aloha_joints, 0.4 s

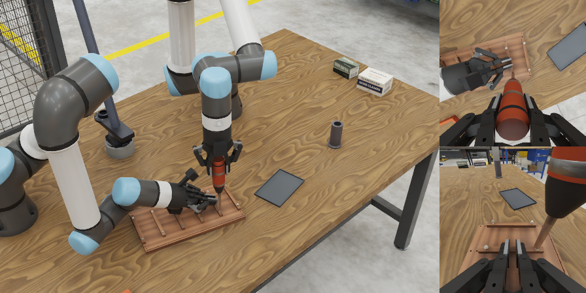R joints 21 42 133 222 46 147, 428 47 43, 24 84 -49, 96 -27 0, 10. L joints 27 9 103 113 89 -3, 474 52 197, 1 -2 -100, 50 86 -1, 37. Camera 1312 -627 1140, -60 49 -63, 65 76 -2
[0.478, 0.163, 1.794, 1.977, 1.560, -0.049, 0.44, 0.370, 0.736, 2.326, 3.882, 0.800, 2.563, 0.12]

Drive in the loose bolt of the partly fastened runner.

[0.367, 0.034, 1.881, 1.918, 1.468, -0.158, 0.00, 0.373, 0.743, 2.323, 3.873, 0.806, 2.562, 0.12]
